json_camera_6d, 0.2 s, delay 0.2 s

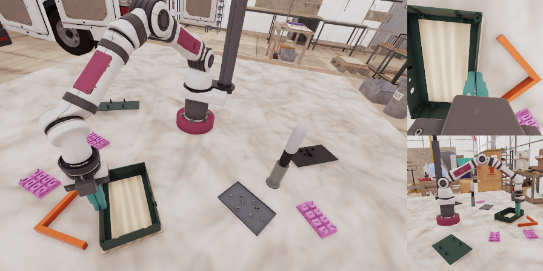R -261 175 473, -10 78 62, -91 17 -37, 2. Camera 1258, 10 -78 -62
{"arm": {"position": [-0.261, 0.175, 0.473], "rotation": [0.394, 0.605, -0.692, -0.913, 0.173, -0.369], "gripper": 0.002}}

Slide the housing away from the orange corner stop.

{"arm": {"position": [-0.233, 0.165, 0.488], "rotation": [0.309, 0.623, -0.719, -0.946, 0.127, -0.298], "gripper": 0.000}}
